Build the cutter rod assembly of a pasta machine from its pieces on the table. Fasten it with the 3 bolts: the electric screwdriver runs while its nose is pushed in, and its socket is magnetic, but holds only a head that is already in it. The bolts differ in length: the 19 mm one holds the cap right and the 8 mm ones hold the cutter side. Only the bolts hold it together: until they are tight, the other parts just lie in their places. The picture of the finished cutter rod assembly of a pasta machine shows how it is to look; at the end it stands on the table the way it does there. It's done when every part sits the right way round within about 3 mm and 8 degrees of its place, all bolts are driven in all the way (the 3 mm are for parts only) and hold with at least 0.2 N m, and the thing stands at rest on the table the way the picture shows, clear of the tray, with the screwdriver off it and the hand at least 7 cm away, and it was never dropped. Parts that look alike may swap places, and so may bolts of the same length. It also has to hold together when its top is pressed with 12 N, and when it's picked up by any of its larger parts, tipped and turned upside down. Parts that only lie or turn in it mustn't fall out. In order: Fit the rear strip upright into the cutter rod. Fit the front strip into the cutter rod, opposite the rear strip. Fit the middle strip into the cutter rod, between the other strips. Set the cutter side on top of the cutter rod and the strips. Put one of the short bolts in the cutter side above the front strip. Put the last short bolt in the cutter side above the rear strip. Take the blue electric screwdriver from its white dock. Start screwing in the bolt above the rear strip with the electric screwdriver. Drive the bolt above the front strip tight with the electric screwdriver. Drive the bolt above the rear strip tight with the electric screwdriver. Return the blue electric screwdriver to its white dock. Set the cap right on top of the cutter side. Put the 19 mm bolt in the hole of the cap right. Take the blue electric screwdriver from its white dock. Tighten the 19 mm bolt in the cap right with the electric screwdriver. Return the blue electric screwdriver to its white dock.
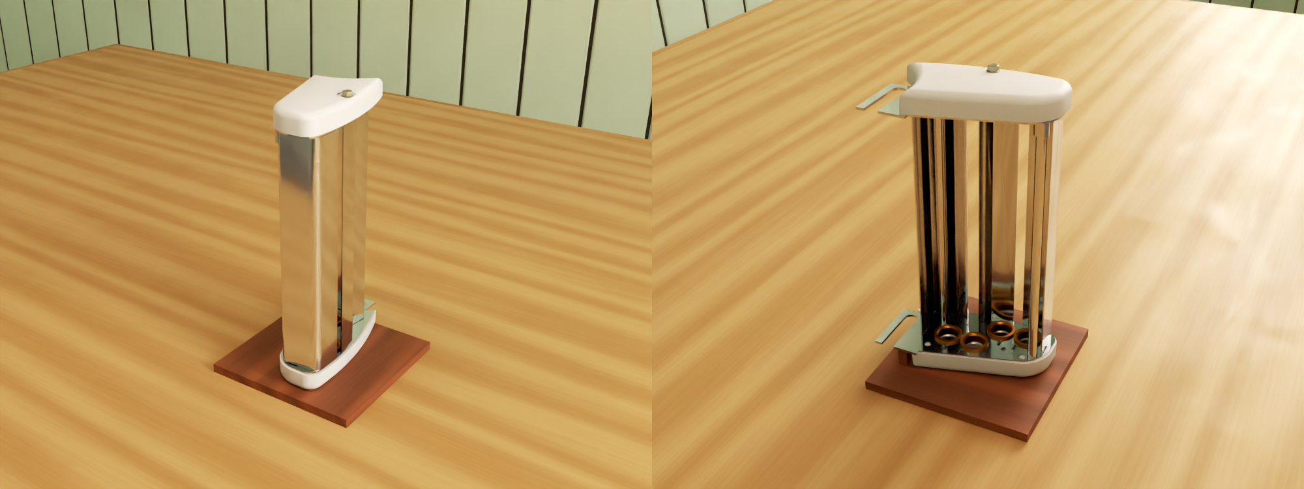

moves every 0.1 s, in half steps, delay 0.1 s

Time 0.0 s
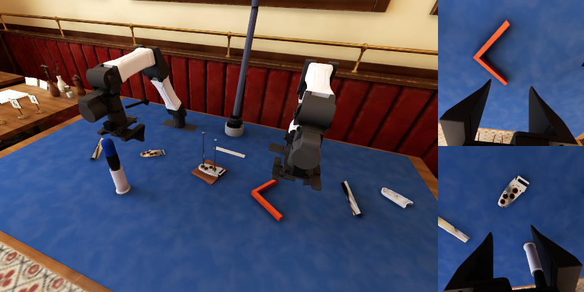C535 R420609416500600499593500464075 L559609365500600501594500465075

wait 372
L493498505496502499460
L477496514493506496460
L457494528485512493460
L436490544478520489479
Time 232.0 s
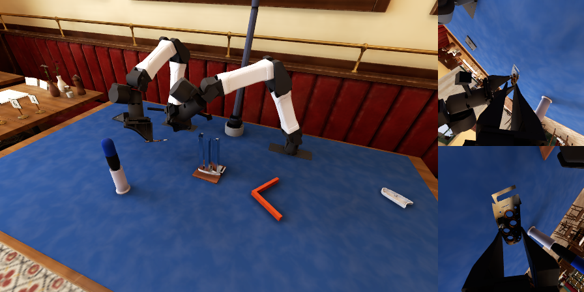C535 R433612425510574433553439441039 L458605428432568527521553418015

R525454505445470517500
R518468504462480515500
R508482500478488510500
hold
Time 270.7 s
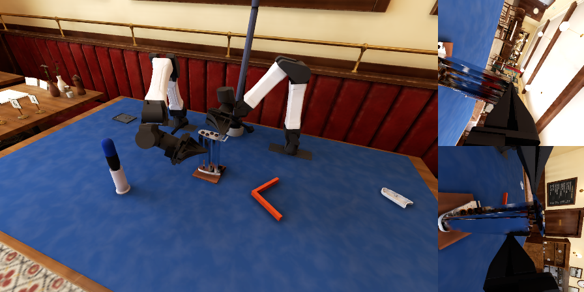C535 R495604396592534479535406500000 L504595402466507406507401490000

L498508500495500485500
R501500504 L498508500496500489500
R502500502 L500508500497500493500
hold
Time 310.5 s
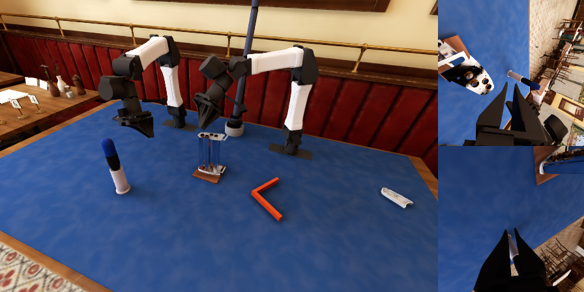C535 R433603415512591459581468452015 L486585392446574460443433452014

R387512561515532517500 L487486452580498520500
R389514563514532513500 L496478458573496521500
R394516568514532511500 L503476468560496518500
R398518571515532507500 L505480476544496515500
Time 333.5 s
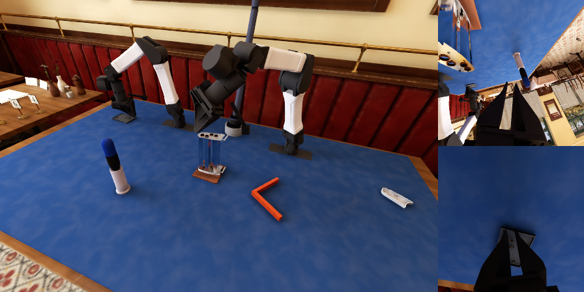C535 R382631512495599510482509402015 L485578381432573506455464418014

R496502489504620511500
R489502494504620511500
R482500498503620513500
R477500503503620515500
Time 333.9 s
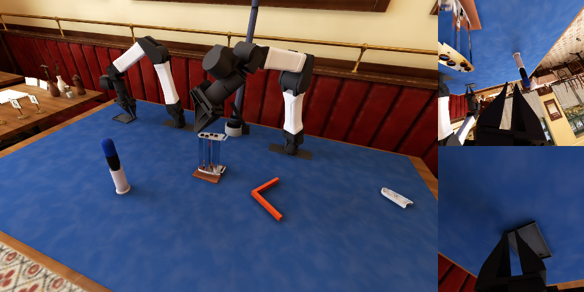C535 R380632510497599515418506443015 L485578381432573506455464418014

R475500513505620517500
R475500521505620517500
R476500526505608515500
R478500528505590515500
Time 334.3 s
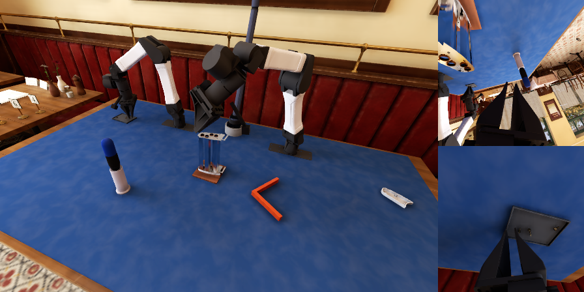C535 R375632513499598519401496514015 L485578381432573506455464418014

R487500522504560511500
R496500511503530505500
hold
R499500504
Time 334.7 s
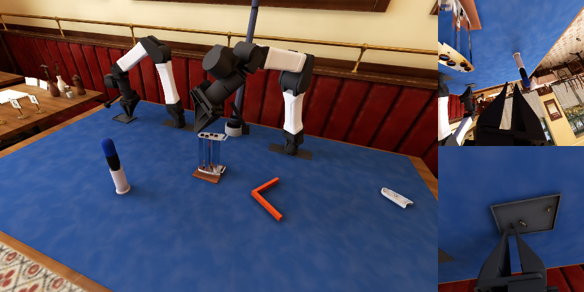C535 R373632516500598521408492539015 L485578381432573506455464418014

hold
R500500502500502500500
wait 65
R500502500
R499512504500504500500
R501522506498506500500
R505520503498506498500
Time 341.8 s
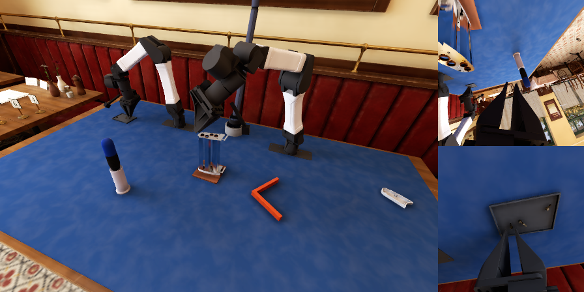C535 R373633516500598521409492541015 L485578381432573506455464418014

R508512500
R506506499498502498500
hold
hold
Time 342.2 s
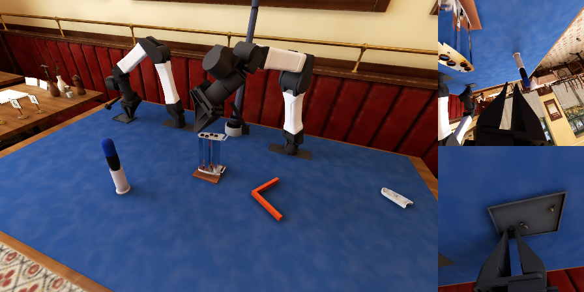C535 R374635517501598520410493542015 L485578381432573506455464418014

R502504500500500498500
hold
hold
R506504501
R508506502501500496500
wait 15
R508506502501500496495
hold
R508506500499500496497
hold
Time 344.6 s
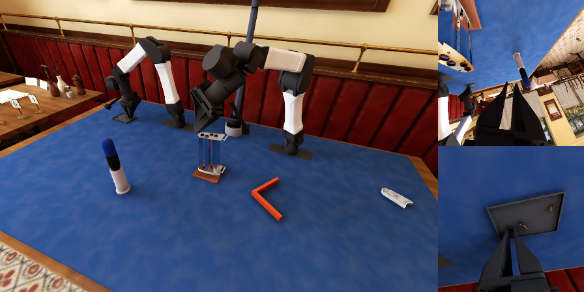C535 R374635517501598520410492542007 L485578381432573506455464418014

R510506500499500494497
hold
hold
R511504498501498496505
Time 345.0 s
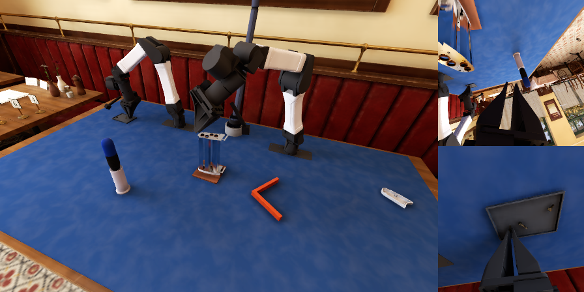C535 R374635517501598520410493543006 L485578381432573506455464418014

hold
R510506500
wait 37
R509494496501496496500
R504478489502490498500
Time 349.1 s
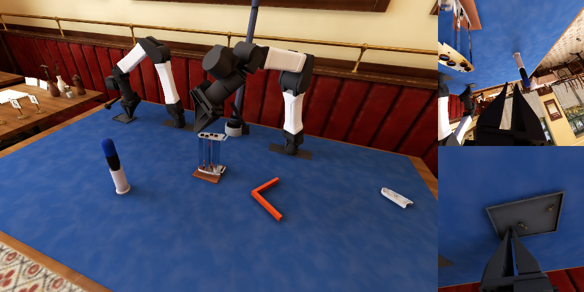C535 R374635517501598520410492542006 L485578381432573506455464418014

R500454471506476501500
R496434448509460504500
R505424426513444507500
R515426415514434509500
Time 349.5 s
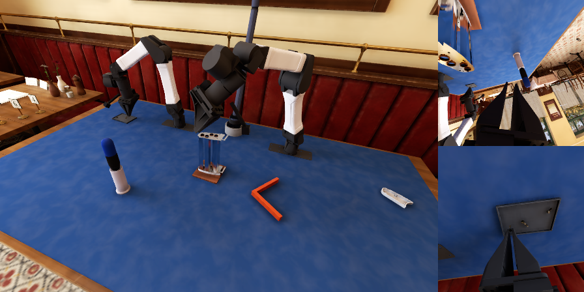C535 R373626510496597523404490525006 L485578381432573506455464418014

R524432411516426510500
R532438413518424510500
R544442417519424508500
R550444425518424510500
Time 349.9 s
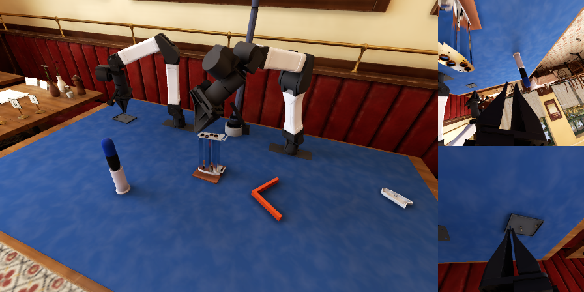C535 R378614493477594526404482478006 L485578381432573506455464418014

R555446430520424510500
R556450434520424512500
R556456438520424514500
R555460440519424516500
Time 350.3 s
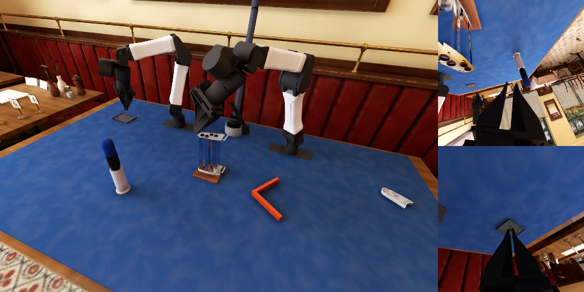C535 R387604479458588521428481434006 L485578381432573506455464418014

R554464438519424518500
R550464437514424521500
R548466434512424523500
R551468431510424522500
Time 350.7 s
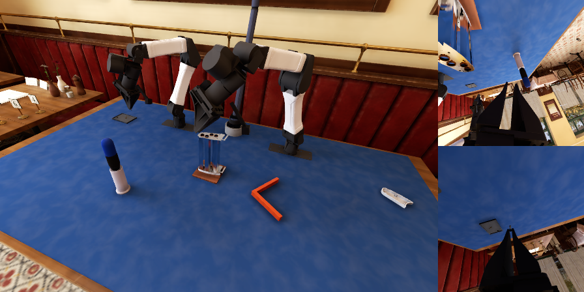C535 R397597467441581504470482406006 L485578381432573506455464418014

R555470423510424522500
R557472420505424524500
R564474415503424523500
R571474413499424522500
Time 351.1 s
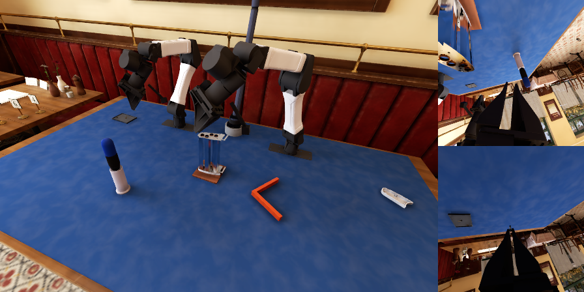C535 R408592453435573477519486403006 L485578381432573506455464418014

R580476410498426522500
R588480412496430520500
R595482415495434515500
R600484423493438513500
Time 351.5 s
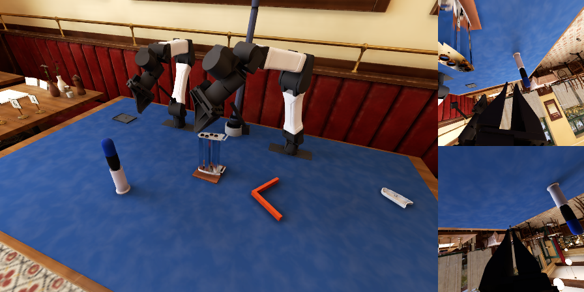C535 R423588437444564448562490422006 L485578381432573506455464418014

R606486432491440513500
R615488436489442512500
R620488443487446512500
R618486453487450512500
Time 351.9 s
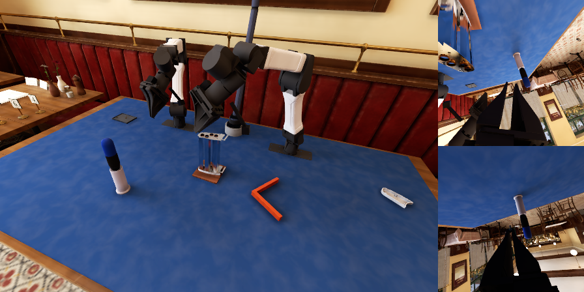C535 R443585424463557427587492451006 L485578381432573506455464418014

R617482459487454512500
R618480463485456511500
R619480469483462513500
R622480474481466512500
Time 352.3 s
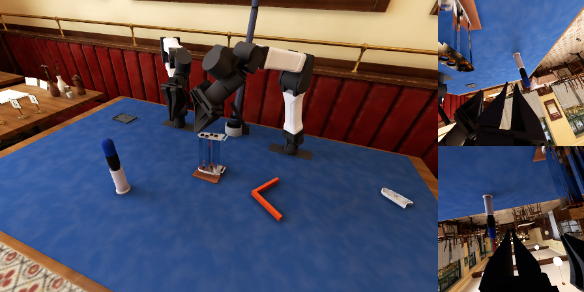C535 R465582416483548414598496478006 L485578381432573506455464418014

R621482476477476514500
R622482472475484513500
R617486465469502514500
R610494459462522515500
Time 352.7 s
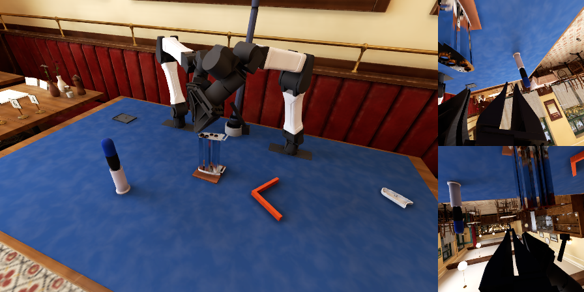C535 R488579411492534406600502492006 L485578381432573506455464418014

R592508462461532512500
R563522470470532508500
R533530478481522504500
R512530480489514504500
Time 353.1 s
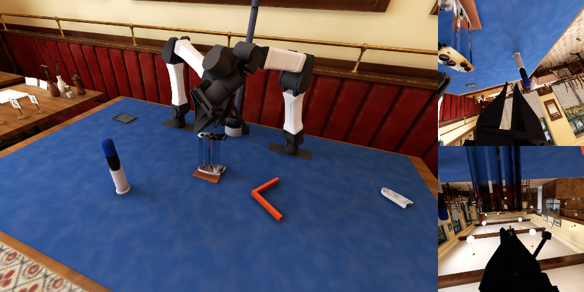C535 R503582405473513405596506474006 L485578381432573506455464418014

R503522484
R500512490
hold
hold
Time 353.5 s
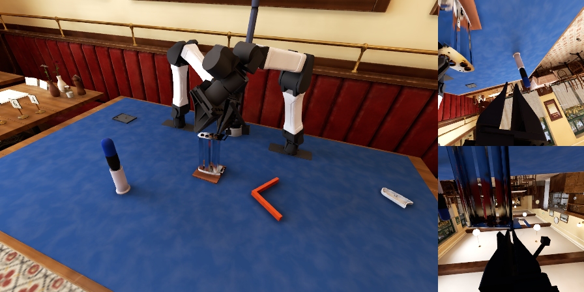C535 R504585402469509405595506470006 L485578381432573506455464418014

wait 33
R498502500
R494508499500500502500
R494510499499500504500
R496508497
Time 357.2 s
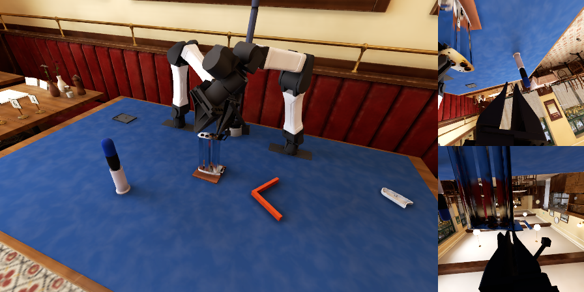C535 R503586402469509405595507470006 L485578381432573506455465418014

hold
hold
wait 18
R500502500498500500500
R500502502496500499500
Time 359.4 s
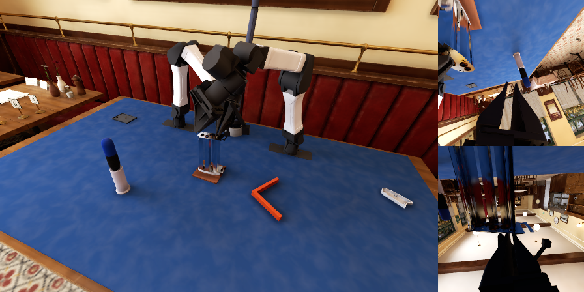C535 R503587402469508405595507470006 L485578381432573506455465418014

hold
R498504500
R498506500
hold
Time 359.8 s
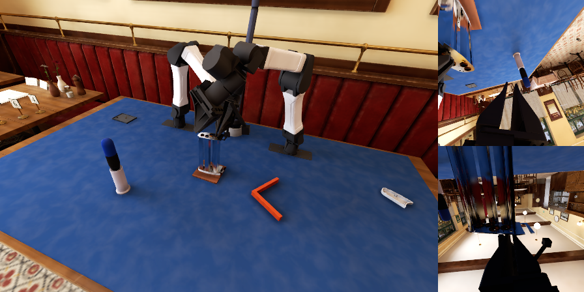C535 R503587402469507405595506470006 L485578381432573506455465418014

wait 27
R500500500
R502498500
hold
hold
R500502500500502500500
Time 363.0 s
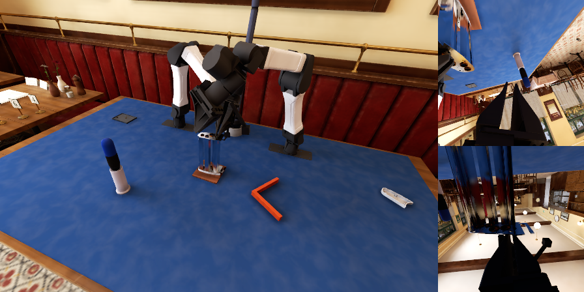C535 R503587402469507405595506470006 L485578381432573506455465418014

R500504500
hold
R500504500500500500500
hold
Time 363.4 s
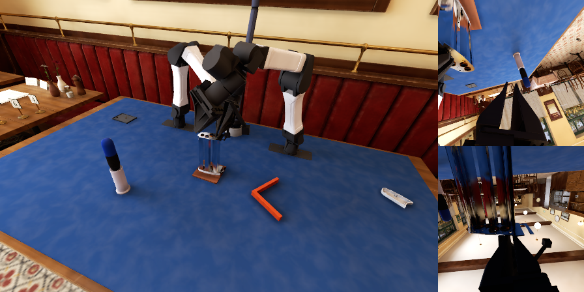C535 R503587402469507405595505469006 L485578381432573506455465418014

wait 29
R500498502
R500494502
R500494502
hold
R500500500
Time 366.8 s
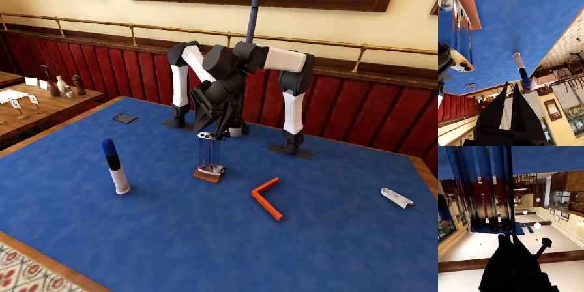C535 R503587402469507405595506469006 L485578381432573506455465418014

R498502500
R500504500
R500506500
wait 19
R502500500
R502496500
R500494500
